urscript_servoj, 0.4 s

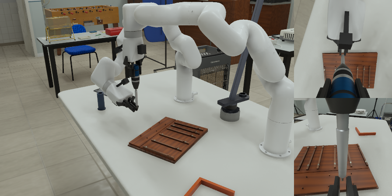R joints -3 29 1 111 59 86 -143, 500 -134 136, -32 87 -38, 94 35 0, 10. L joints 32 33 23 59 -12 91 -14, 492 -110 318, -1 0 -100, -91 -41 1, 37. Camera 1018 978 688, -44 -81 -39, -88 48 -3
servoj([-0.0456, 0.5109, 0.0219, 1.9324, 1.0321, 1.4950, -2.4978]) # right
rq_move(226) # right
servoj([0.5541, 0.5763, 0.4048, 1.0232, -0.2104, 1.5814, -0.2459]) # left
rq_move(149) # left

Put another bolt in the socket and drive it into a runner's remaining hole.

servoj([-0.0654, 0.5107, 0.0085, 1.9089, 1.0113, 1.5245, -2.4848]) # right
servoj([0.5551, 0.5768, 0.4047, 1.0191, -0.2110, 1.5848, -0.2459]) # left
rq_move(176) # left
